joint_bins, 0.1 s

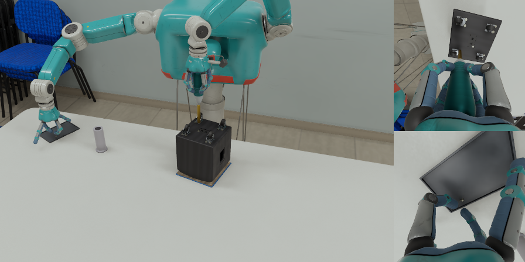R joints 19 80 -40 77 -94 65 105, 361 -620 786, 0 0 -100, 28 96 0, 11, tips 0 -12 111, 96 0 109, 0 12 111, -96 0 109. L joints 141 25 -125 95 -28 54 94, 399 19 1075, 0 0 -100, 79 61 0, 26, tips 0 20 122, 20 0 122, 0 -20 122, -21 0 122. Torso joints 460. Base. Camera 1589 264 1693, -82 -17 -55, -20 98 -1

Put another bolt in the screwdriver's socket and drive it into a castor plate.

128 128 128 128 128 128 128 22 128 128 128 128 128 128 128 128 128 128 128 128 128 128 128 128 128 128 128 23 128 128 128 128 128 128 128 128 128 128 128 128 128 128 128 128
